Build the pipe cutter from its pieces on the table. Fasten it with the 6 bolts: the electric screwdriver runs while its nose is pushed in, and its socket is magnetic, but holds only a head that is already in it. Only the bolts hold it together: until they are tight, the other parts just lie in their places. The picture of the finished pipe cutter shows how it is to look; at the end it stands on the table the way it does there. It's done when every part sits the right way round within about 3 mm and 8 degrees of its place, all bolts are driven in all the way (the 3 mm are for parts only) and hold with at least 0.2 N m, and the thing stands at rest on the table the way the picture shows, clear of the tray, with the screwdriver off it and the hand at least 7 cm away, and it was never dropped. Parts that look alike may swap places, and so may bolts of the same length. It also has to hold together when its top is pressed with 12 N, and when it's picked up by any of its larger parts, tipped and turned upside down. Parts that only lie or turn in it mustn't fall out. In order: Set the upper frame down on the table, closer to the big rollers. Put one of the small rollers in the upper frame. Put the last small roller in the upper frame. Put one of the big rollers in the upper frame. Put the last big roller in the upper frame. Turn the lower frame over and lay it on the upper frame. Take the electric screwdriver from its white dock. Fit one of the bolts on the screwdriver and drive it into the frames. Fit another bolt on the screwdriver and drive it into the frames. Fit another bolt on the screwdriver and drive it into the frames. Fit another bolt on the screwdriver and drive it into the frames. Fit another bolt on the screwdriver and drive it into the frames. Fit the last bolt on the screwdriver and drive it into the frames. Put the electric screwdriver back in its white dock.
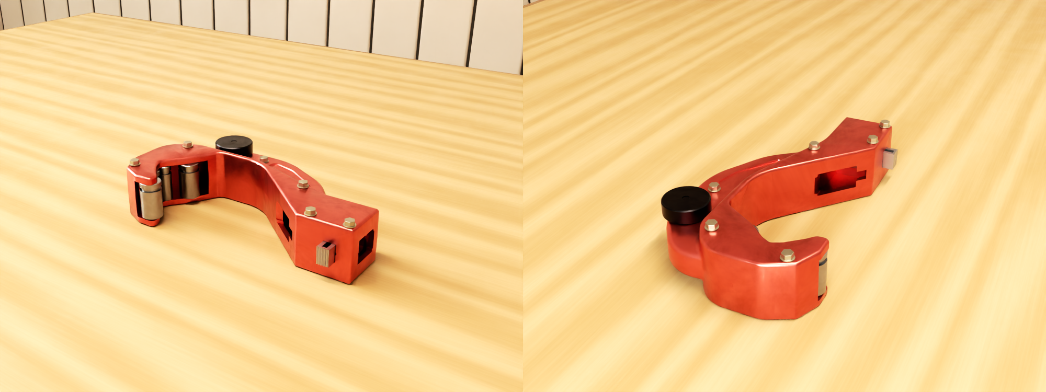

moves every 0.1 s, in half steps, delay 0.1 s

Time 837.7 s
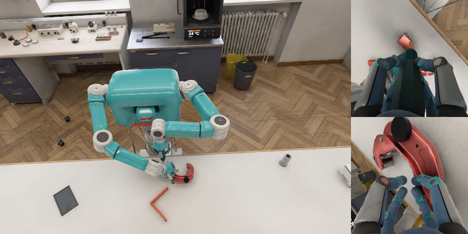C549 R488780390546582533411540523015t500485623i514500623m500514623r485500623e400714399 L473744399498600500501500600023t500519622i518500623m500482622r482500622e546695404

L501504501i473503483m501525485r526503484
Ri504500502 Li473503483m501525485r526503484
L501504501i473503483m501525485r526503484
Rm500508503 Li473503483m501525485r527503484
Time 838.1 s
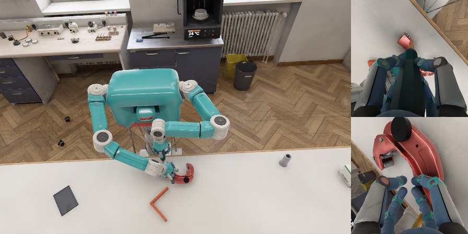C549 R488780390546582533411540523015t500485623i514500623m500513623r485500623e400714399 L473744399498600500501500600023t500519622i518500623m500482622r482500622e546695404

Ri505500502 L501504501i473503483m501525485r527503484
Li473503483m501525484r526503483
R500510503 L501504501i473503483m501525484r526503483
Rm500509503 Li473503483m501525485r526503484
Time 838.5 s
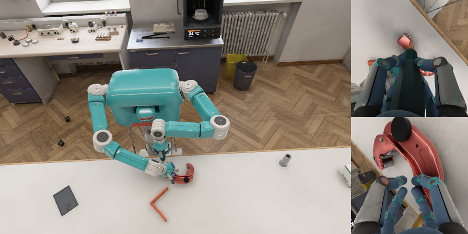C549 R488780390546582533411540523015t500485623i514500623m500513623r485500623e400714399 L473744399498600500501500600023t500519622i518500623m500482622r482500622e546695404

R500508503i506500502 L501506501i473503483m502525485r526503484
Li473503483m502525485r526503484
Li473503483m502525485r526503484
Rm500510503 Lt500483491i473503483m502525485r526503484
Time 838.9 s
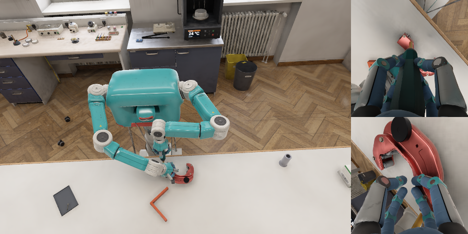C549 R488780390546582533411540523015t500485623i514500623m500513623r485500623e400714399 L473744399498600500501500600023t500519622i518500622m500482622r482500622e546696404

Li473503483m502525485r526503484
Ri507500503 Li473503483m502525484r526503484
Lt500482490i473503483m502525484r526503484
R499510501m500511504 L501504501i473503483m502525484r526503484
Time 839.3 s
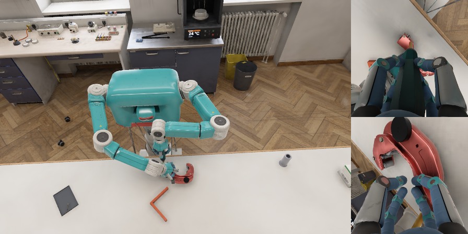C549 R488780390546582533411540523015t500485623i514500623m500514623r485500623e400714399 L473744399498600500501500600023t500519622i518500622m500482622r482500622e546696404

L501506501i473503483m502525485r526503484
R499508501 Li473503483m502525485r526503484
Ri508500503 Li473503483m502525485r526503484
Rm500512504 Lt500483491i473503483m502525485r526503484
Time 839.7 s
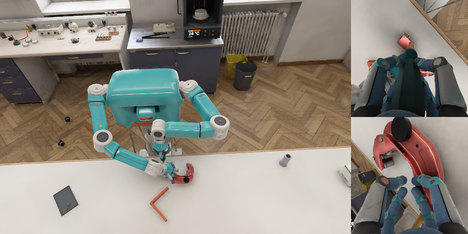C549 R488780390546582533411540523015t500485623i514500623m500514623r485500623e400714399 L473745399498600500501500600023t500519622i518500622m500482622r482500622e546696404

Li473503483m502525485r526503484
Li473503483m502525484r526503484
Ri508500503 L500504500t500482490i473503483m502525484r526503484
R499510501 L500506500i473503483m502525485r526503484
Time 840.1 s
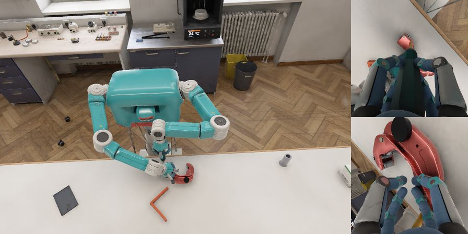C549 R488780390546582533411540523016t500485623i514500623m500514623r485500623e400714399 L473745399498600500501500600023t500519622i518500622m500482622r482500622e546696404

Ri509500503m500513504 Li473503483m502525485r526503484
L501504501t500483491i473503483m502525485r526503484
R499508501 Li473503483m502525484r526503484
Ri509500504 L501504501t500482490i473503483m502525484r526503484
